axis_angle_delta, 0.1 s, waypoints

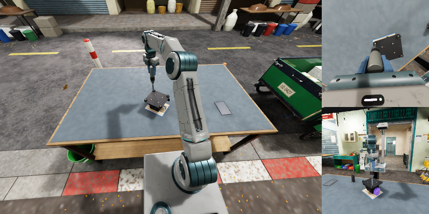R 692 138 299, -1 0 -100, -74 -67 0, 36. Base. Camera -1 143 758, 62 -6 -78, -10 -99 0

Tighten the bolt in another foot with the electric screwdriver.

position: 0.4 -0.6 0.1; rotation: -0.40 -0.82 -0.41 0.7; gripper: 2.6
base: 0.0 0.0 0.0
